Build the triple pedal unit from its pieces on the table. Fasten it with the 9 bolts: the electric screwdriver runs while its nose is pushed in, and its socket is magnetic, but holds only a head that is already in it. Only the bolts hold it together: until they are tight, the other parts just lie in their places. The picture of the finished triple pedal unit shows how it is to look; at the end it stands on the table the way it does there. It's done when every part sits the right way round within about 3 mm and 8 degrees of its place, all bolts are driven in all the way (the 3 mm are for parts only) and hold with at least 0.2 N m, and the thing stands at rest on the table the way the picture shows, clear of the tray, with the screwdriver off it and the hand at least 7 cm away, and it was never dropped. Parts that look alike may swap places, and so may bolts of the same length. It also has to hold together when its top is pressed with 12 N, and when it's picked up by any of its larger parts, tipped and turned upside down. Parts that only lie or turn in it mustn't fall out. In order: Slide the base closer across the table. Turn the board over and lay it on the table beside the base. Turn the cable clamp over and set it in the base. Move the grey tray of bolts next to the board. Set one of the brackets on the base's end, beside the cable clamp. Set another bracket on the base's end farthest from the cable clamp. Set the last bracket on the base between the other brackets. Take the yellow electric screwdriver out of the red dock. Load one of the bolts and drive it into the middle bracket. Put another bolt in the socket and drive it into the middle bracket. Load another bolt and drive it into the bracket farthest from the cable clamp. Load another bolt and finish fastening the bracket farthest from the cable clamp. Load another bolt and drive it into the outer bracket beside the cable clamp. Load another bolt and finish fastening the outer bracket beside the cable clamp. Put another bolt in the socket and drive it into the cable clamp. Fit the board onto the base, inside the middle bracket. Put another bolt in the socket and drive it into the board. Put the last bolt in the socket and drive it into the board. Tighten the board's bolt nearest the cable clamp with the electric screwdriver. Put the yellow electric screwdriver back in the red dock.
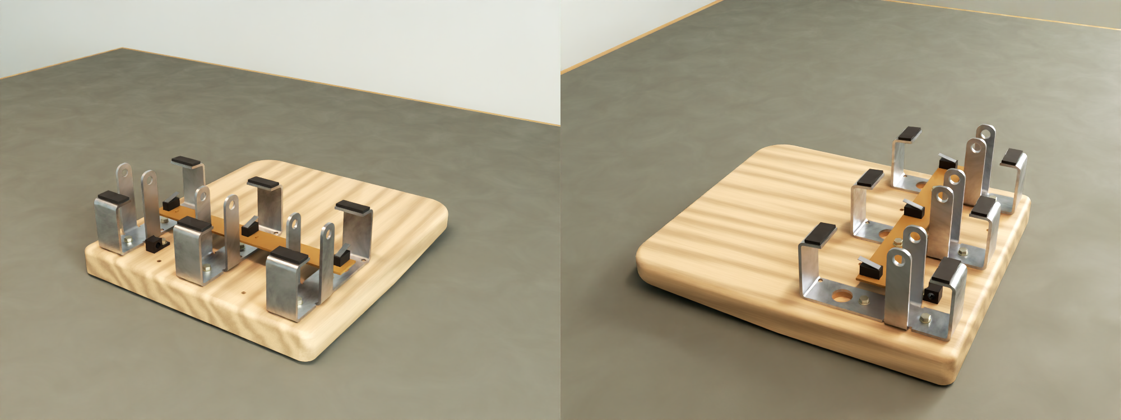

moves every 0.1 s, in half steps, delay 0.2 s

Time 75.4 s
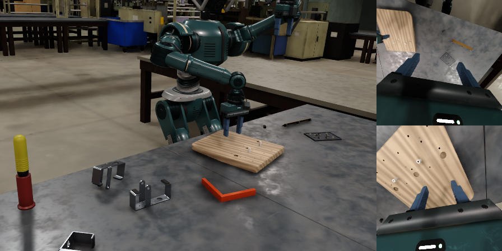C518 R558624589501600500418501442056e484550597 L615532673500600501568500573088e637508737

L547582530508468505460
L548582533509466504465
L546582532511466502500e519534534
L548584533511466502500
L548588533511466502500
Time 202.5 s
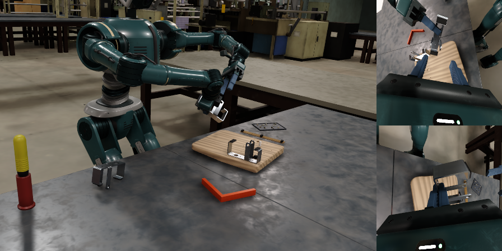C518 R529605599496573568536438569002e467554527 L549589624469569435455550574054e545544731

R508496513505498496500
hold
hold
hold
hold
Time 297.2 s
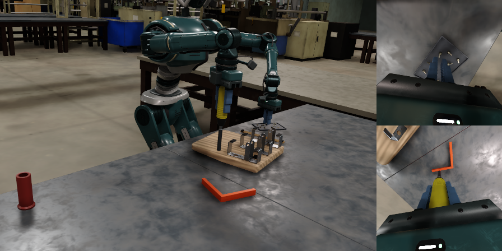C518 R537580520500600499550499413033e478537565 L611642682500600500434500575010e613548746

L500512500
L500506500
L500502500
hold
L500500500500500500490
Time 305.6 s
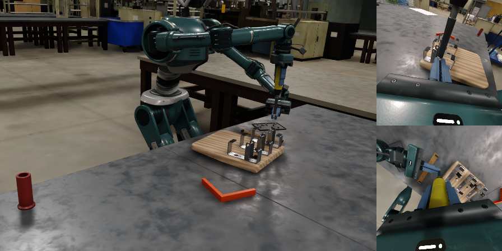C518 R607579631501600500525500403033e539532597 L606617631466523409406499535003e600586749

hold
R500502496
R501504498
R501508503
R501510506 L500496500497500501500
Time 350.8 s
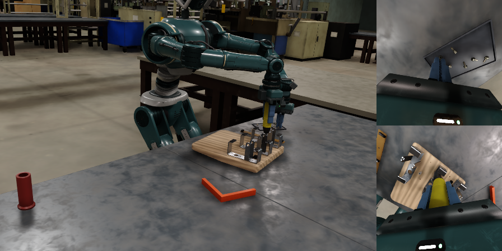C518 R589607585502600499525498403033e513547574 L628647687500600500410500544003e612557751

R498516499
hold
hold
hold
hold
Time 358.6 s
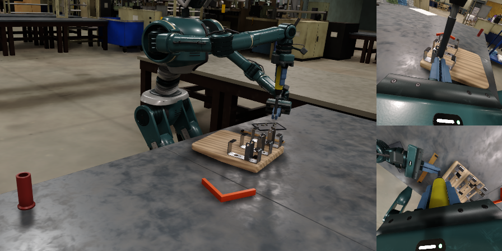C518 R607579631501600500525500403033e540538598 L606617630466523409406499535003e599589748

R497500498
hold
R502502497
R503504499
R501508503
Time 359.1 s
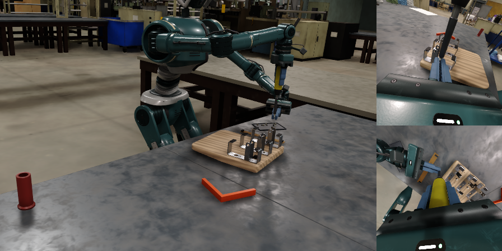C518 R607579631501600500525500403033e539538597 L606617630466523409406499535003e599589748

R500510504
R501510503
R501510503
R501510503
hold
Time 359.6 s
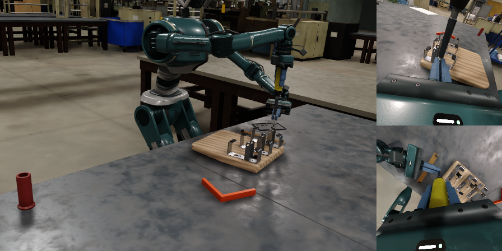C518 R607580631500600500525500403033e540538598 L606617630466524409406499535003e599589748

R501506503
R499500502
R500494500 L498496499497500501500
R498494499
hold
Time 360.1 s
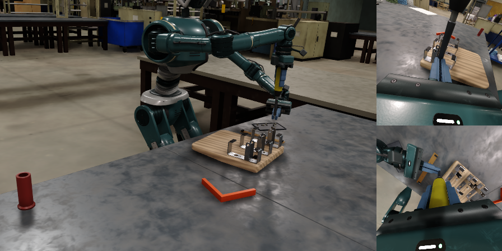C518 R607580631500600499525499403033e540538598 L606617630466523409406499535003e599588748

hold
hold
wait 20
L500500500500500500514
L500500500500500500507
hold
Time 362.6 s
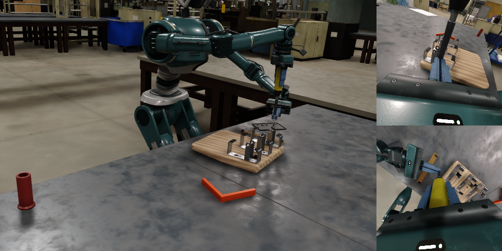C518 R607580631501600500525500403033e540538597 L606617630465523409406499535003e599589748

hold
R500498500
L499500502
L501500506
R498496499 L505498515501500498500
R494498491 L509500530504502491500
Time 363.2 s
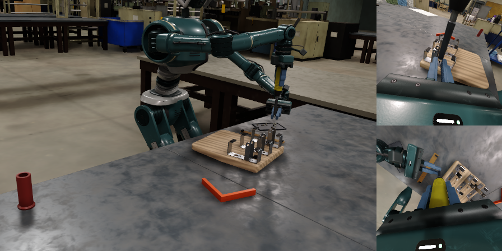C518 R607580631501600500525500403033e540538597 L606617630465523409406499535009e599589748

R485504479 L514504545510506480500
R473518464 L518512557516510468500
R460534448 L523522565525514454500
R454546439 L523530572530520446500
R454556439 L523530575532526442500
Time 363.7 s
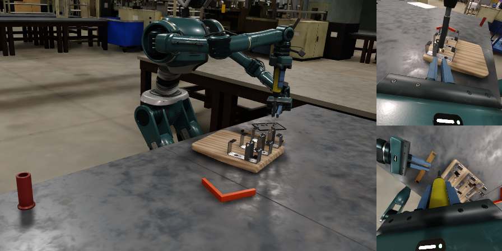C518 R604582627501600500525500403033e536540593 L609618639466534412409510539009e601583755

R463556450 L525532576534532443500
R477548469 L525532576538534446500e518444512
R489532484 L524532577538538448500
R497516493 L526528578539540454500
R501504498 L524526580540544459500
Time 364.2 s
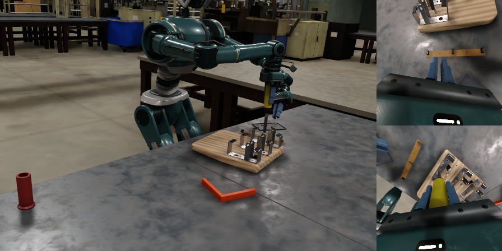C518 R594596613501600500525500403033e525547581 L616626659475573436435536567009e606568763

R502500501 L526524581542546461500
L526524578543546466500
L523526572542546472500
L520528561537540479500
L514528545529530485500
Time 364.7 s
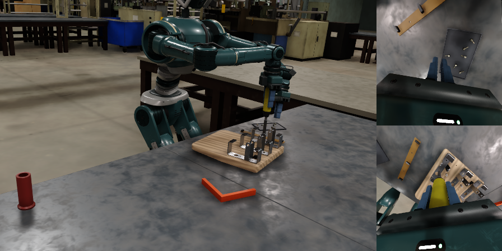C518 R594599612501600500525500403033e524549581 L623632681491597476481521596009e608560763

L508524529518518490500
L503516514508508495500
L500508504503502499500
hold
hold
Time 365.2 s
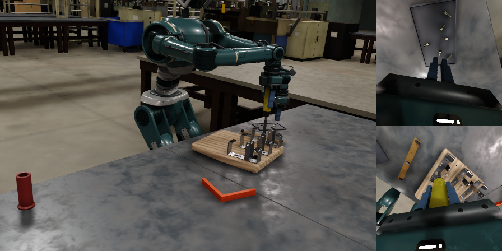C518 R594599612501600500525500403033e524549581 L626639691500600500506500600009e609559760

hold
hold
hold
hold
hold
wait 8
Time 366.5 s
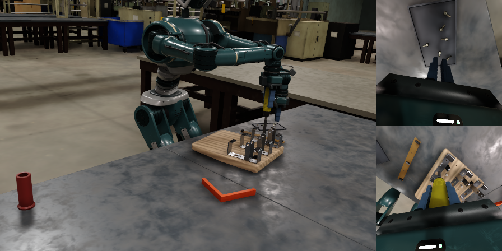C518 R594599612501600500525500403033e524549581 L626639691500600500506500600009e609559760

hold
hold
hold
hold
hold
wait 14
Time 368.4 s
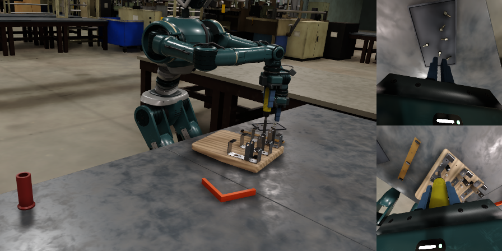C518 R594599612501600500525500403033e524549581 L626639691500600500506500600009e609559760

hold
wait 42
R498500499 L500502500
R498504499 L501506498500498500500
R500508500 L501516498
R500512500 L500528500500498500500
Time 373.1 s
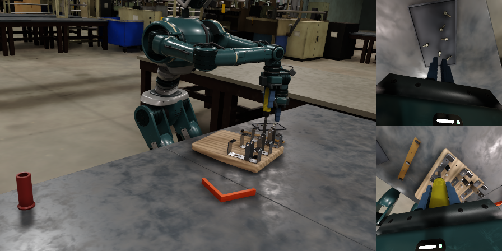C518 R594599612501600500525500403033e524549581 L626639691500600500506500600009e609559760

R500512500 L501530503500498500500
R500510500 L501526503
R500508500 L502518501
R500506500 L500510500500500500491
R500506500
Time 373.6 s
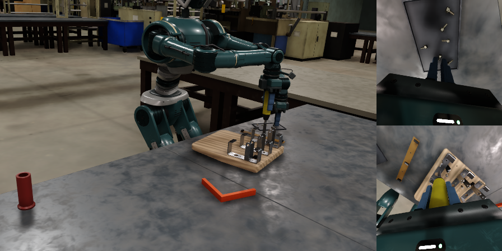C518 R594602612501600500525500403033e524550581 L626645691500600500504500600009e609562758

R498504499
R498502499
hold
R500502500
hold
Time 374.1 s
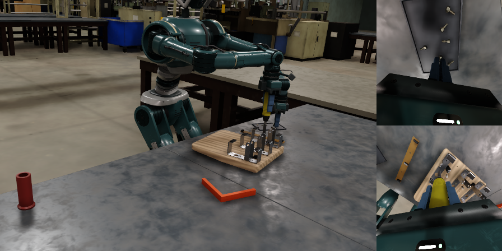C518 R594603612501600500525500403033e524551581 L626647691500600500504500600003e609563758

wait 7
R499502502
hold
R500502504
R498502506500500500500
R499502502
R499502497
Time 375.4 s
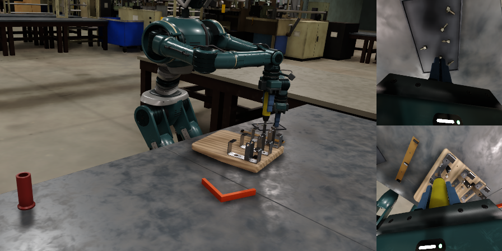C518 R594603612501600500525500403033e524551581 L626647691500600500504500600003e609563758

R500498496
R501498498
hold
R500498500
hold
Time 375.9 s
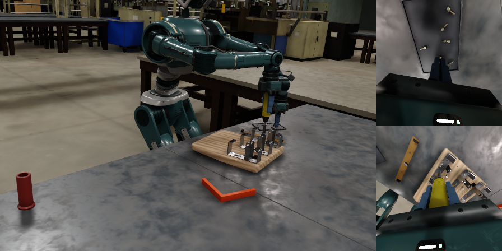C518 R593604612501600500525500403033e524551581 L626647691500600500504500600003e609563758

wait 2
R500500500
R500506500
R500510500
R500508500
R500508500
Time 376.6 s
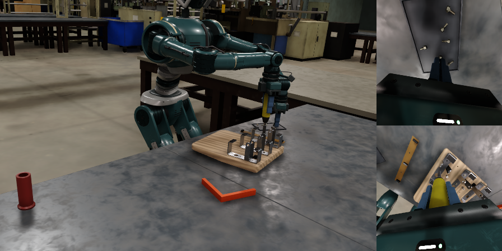C518 R593605612501600500525500403033e524552581 L626647691500600500504500600003e609563758

R500510500
R498512499
R498512499
hold
R500512500
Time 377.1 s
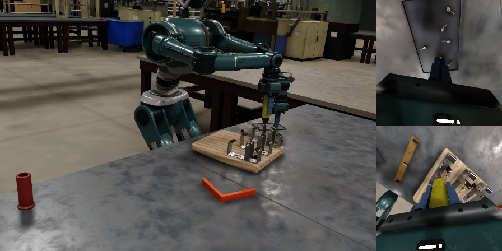C518 R594606612501600500525500403033e524552581 L626647691500600500504500600003e609563758

R500514500
hold
hold
R499514497
hold
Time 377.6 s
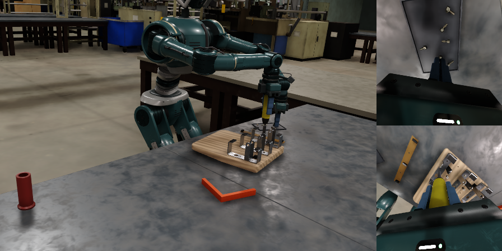C518 R594606612501600500525500403033e524552581 L626647691500600500504500600003e609563758

hold
R500514500
hold
hold
R498514499
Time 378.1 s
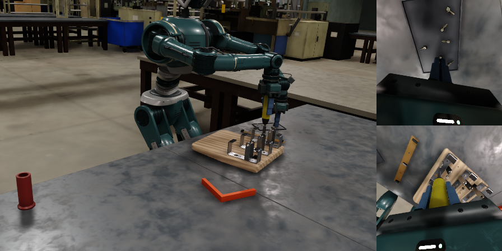C518 R594607612501600500525500403033e524553581 L626647691500600500504500600003e609563758

hold
R498514499
hold
R500514500
hold
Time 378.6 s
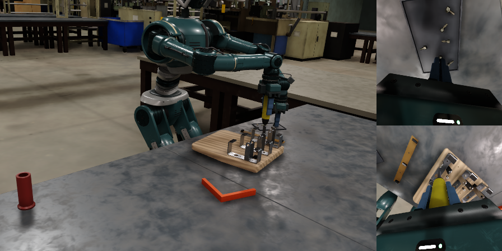C518 R593607612501600500525500403033e524553581 L626647691500600500504500600003e609563758

R500514500
R498514499
R498514499
hold
hold
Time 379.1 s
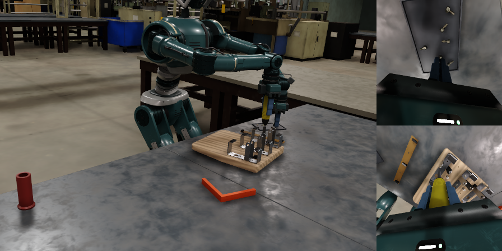C518 R594607612501600500525500403033e524553581 L626647691500600500504500600003e609563758

hold
R498514499500500500500
hold
hold
Re499518502
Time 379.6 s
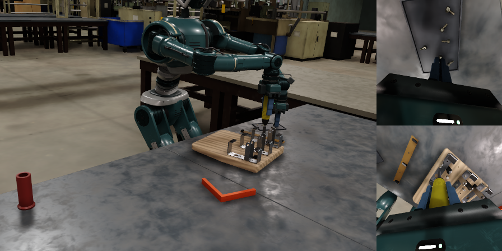C518 R594607612501600500525500403033e524553581 L626647691500600500504500600003e609563758

hold
hold
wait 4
R500512500 L501498498
R500508500 L499494497
R498496499 L498482492496496502500e502486504
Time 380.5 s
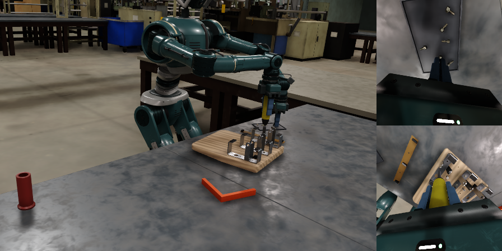C518 R594607612501600500525500403033e524554581 L626646691500600500504500600003e609563758

R498482499 L495470485491490503500
R500464500 L488464466482482510500
R502438504 L482464443471470515500
R509424515 L475468429464460522500
R519422526 L473470420460456529500
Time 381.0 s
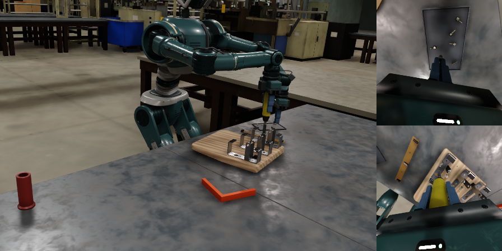C518 R594602612501600500525500403033e524553581 L625640686496599490494510599003e609561759

R528422542 L472468418457456534500
R535422553 L472468415456456538500
R535430556 L471468417458458542500
R535442553 L471466417461460546500
R528462542 L472464418464464548500
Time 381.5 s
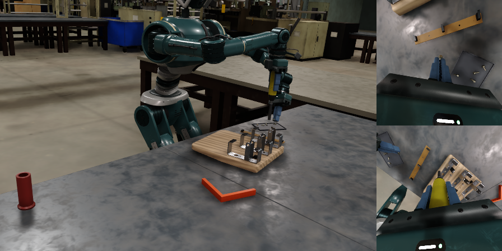C518 R600581622501600500525500403033e532542587 L617631664480584450449535579003e608565761

R519480529 L476464420465468551500
R509496515 L474462422464470555500
R504502505 L473462423466474557500
L476466430471480553500
L481472440475484546500
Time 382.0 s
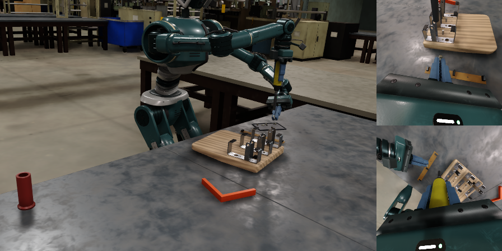C518 R606575631501600500525500403033e539537597 L610622642468549419414521547003e604577757

L486480460481490533500
L492488478490494520500
L497494491495498508500
hold
hold
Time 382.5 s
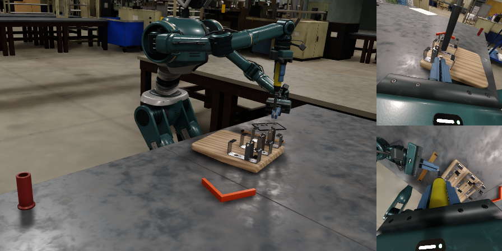C518 R606575630501600500525500403033e539537597 L606616631466523409406499535003e599589749

L500500500
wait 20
R501500503
R501504503
R502508504
R502510504
R503510502
